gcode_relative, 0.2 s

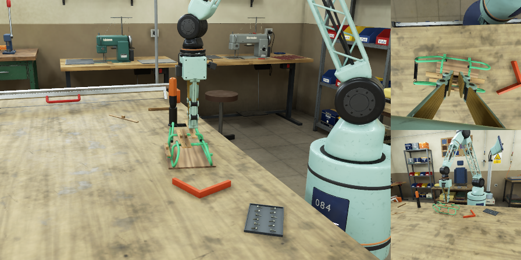R 273 -494 138, -1 1 -100, 55 84 0, 16. Base. Camera 1216 564 547, -64 -71 -30, -74 67 1

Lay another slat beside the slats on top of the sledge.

G91 G1 X-0.1 Y1.6 Z-15.6 A0.0 B0.0 C0.0 S9.1
